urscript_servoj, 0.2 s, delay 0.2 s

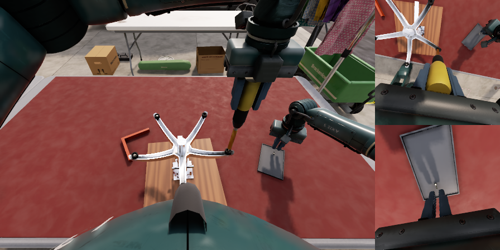R joints 54 49 -69 69 -109 76 -137, 510 -377 41, 0 0 -100, 41 91 0, 9. L joints 112 -7 -88 77 -69 94 84, 377 -122 384, -1 1 -100, -1 -100 -1, 34. Torso joints 437. Base. Head 0 47. Camera 109 0 604, 68 0 -73, 0 -100 0
servoj([0.9467, 0.8559, -1.2072, 1.2120, -1.9037, 1.3182, -2.3985]) # right
rq_move(235) # right
servoj([1.9470, -0.1208, -1.5405, 1.3381, -1.1970, 1.6451, 1.4724]) # left
rq_move(176) # left
set_torso([0.437])
set_base([0.000, 0.000, 0.0000])
set_head([0.0009, 0.8215])

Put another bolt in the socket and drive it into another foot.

servoj([0.9465, 0.8565, -1.2072, 1.2132, -1.9039, 1.3180, -2.3978]) # right
rq_move(234) # right
servoj([1.9438, -0.1200, -1.5433, 1.3444, -1.1997, 1.6399, 1.4763]) # left
rq_move(255) # left
